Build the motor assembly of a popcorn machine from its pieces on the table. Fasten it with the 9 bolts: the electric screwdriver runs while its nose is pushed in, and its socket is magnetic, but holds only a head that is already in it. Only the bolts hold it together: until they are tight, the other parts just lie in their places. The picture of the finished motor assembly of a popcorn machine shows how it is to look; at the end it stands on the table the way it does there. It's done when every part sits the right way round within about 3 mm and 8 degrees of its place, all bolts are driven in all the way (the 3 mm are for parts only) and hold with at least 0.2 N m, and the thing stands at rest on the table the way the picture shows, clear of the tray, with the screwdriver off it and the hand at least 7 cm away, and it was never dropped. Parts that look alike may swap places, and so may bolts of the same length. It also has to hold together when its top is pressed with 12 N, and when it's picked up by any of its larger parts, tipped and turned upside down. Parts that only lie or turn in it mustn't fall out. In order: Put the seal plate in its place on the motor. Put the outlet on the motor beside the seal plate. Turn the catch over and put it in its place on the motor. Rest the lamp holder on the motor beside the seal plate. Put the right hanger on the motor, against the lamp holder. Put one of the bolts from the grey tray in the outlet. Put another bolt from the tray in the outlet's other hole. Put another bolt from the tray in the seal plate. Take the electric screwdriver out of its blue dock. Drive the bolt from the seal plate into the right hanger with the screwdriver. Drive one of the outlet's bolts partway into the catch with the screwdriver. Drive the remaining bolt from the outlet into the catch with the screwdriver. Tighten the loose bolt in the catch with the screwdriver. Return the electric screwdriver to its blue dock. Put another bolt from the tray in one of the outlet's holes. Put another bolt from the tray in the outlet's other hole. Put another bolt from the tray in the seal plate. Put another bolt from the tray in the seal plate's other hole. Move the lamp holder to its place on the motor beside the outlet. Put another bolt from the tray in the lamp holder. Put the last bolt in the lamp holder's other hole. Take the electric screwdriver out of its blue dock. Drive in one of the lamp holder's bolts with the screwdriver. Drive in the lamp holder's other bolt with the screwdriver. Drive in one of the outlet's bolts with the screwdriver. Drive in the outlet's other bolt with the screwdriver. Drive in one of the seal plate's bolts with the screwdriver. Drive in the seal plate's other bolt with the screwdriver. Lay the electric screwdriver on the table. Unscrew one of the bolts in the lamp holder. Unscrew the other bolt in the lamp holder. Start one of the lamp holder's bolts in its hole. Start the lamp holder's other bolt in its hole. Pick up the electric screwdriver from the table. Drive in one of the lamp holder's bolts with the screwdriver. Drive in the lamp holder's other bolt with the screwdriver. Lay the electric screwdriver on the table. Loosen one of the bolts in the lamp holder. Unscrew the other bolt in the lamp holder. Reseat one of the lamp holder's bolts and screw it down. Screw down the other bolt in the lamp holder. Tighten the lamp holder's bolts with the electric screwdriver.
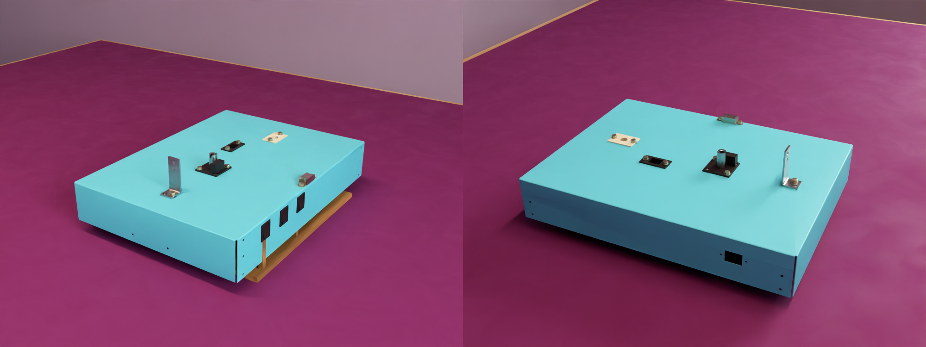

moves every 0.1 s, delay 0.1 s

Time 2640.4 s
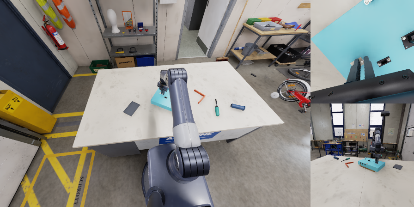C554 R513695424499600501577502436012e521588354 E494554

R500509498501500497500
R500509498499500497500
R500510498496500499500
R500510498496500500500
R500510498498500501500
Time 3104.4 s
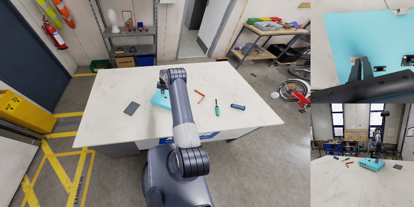C554 R513695423501600499598499479005e521588353 E494554

R500499499
hold
hold
hold
hold
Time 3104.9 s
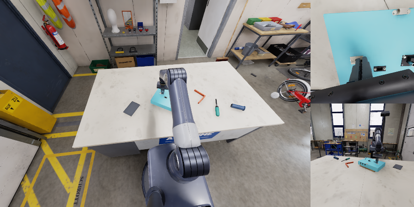C554 R513695423501600499598499479005e521588353 E494554

hold
hold
hold
hold
hold
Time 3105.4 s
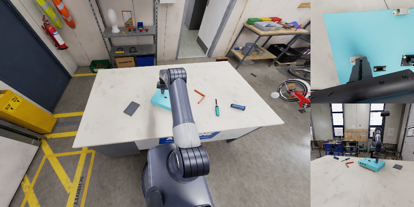C554 R513695423501600499598499479005e521588353 E494554

hold
R500500499
R500500499500510500500
R500500499500529500500
R500500500500542500500
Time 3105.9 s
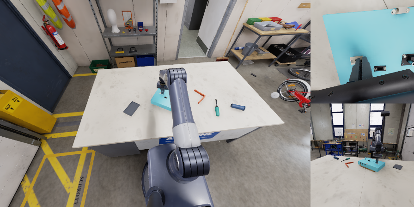C554 R513695423501600499596499473005e520588354 E494554

R501500500500545500500
R501500500500545500500
R501500500501546500500
R501500500501545500500
R501500499500546500500
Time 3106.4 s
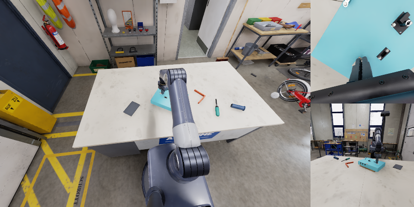C554 R513695423500600499544499410005e521588354 E494554

R501500499500546500500
R501500499500546500500
R501500500500545500500
R501500499500546500500
R501500499500545500500
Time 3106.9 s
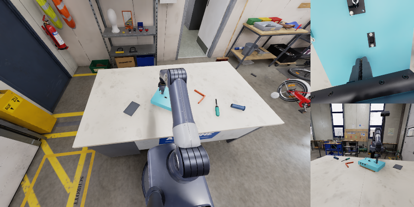C554 R513695423499600499460499409005e521588354 E494554

R501500499500546500500
R501500499500546500500
R501500499500545500500
R500500499500545500500
R500500499500545500500
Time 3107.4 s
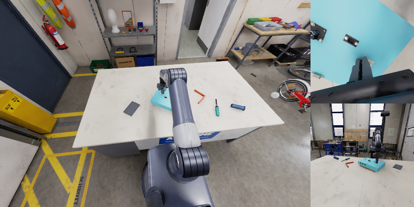C554 R513695423499600500402499480005e521588354 E494554

R500500499500546500500
R500500499500545500500
R500500499500545500500
R500500499500546501500
R500500499500546501500
